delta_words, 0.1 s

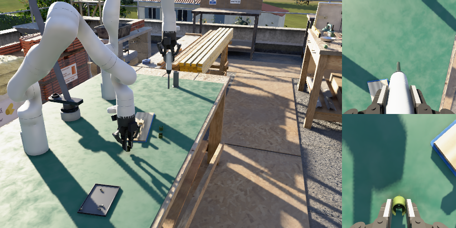R -179 661 1115, 0 100 0, 72 0 69, 19. L -6 411 1616, 1 100 0, 97 0 -22, 32. Camera 702, 0 42 91, 100 -1 0

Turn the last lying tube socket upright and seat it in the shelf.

R right 1 up 17 away 5 cw 4 close 19 L up 1 close 32
